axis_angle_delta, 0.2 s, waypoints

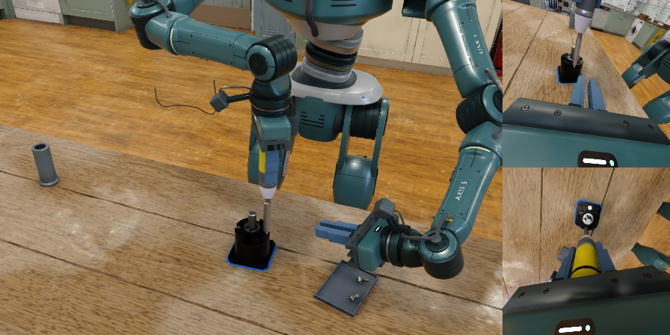R 467 30 205, 0 1 -100, -86 -50 0, 34. L 464 141 104, -25 -93 -26, -97 25 3, 9. Base. Camera 1140 262 676, -78 -31 -55, -37 93 1

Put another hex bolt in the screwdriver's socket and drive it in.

right position: 0.0 0.0 -0.5; rotation: -0.01 -1.00 0.09 0.2; gripper: 2.2
left position: 0.0 0.8 -0.6; rotation: 0.96 0.19 0.18 8.3; gripper: 0.9
base: 0.0 0.0 0.0
